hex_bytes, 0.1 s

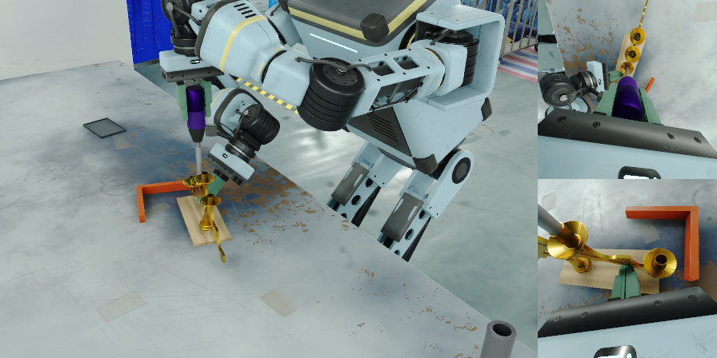R -142 661 1107, -59 69 -41, -57 1 82, 0. L -141 435 1063, 2 100 -2, -92 1 -39, 36. Base. Camera 1442, 0 48 88, 100 -1 0

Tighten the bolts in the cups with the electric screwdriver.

800800800800800800F45800800800800800800FF3800800800
